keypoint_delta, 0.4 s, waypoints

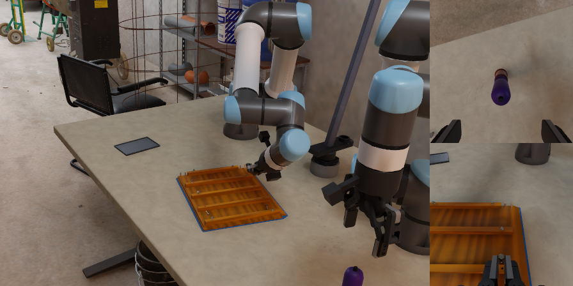R 164 694 1282, -23 68 70, 95 0 32, 6. L 287 493 683, 0 100 0, -30 0 95, 84. Camera 1547, 2 43 90, 100 -4 0

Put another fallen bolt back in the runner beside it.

R500502500504501501495501499 L500500498501499504499501504
